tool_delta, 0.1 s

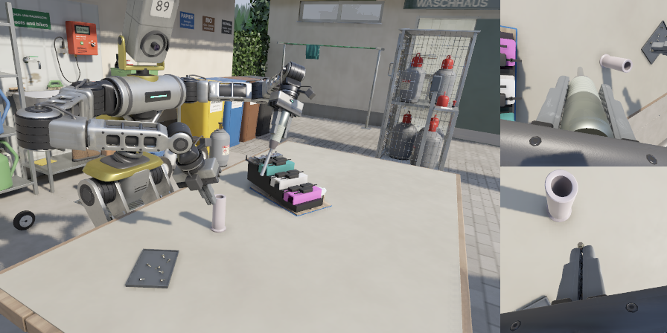R -81 389 848, 35 88 32, 93 -29 -21, 2. L 109 244 1076, -19 88 -43, -80 -40 -46, 34. Base. Camera 526, 2 32 95, 100 -7 0

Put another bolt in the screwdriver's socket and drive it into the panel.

R544520521493513520499 L497509503495501499490 B500500500
